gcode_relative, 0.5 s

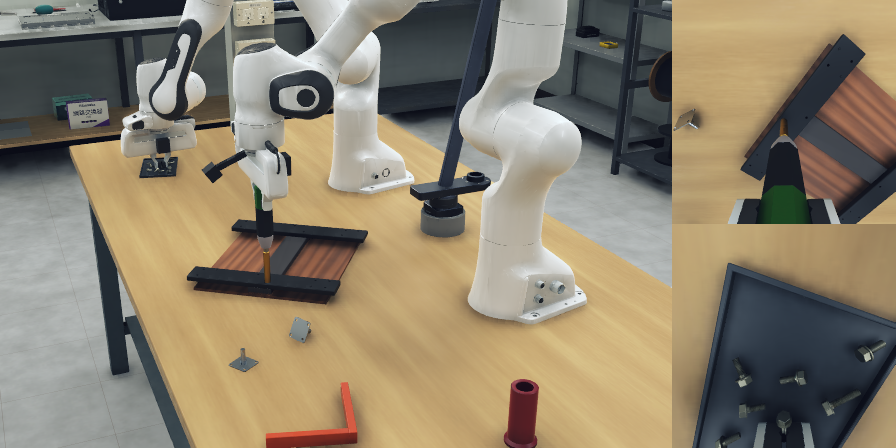R 501 -673 17, 0 0 -100, -100 -6 0, 3. L 466 150 199, 0 -1 -100, 0 -100 1, 30. Camera 909 1616 789, -34 -86 -39, -93 38 -1

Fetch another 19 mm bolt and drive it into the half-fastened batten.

T1 G91 G1 X-0.8 Y15.5 Z61.3 A2.4 B-1.1 C-5.7 S3.4
T2 G91 G1 X1.6 Y-28.5 Z61.7 A0.0 B0.0 C0.0 S0.5
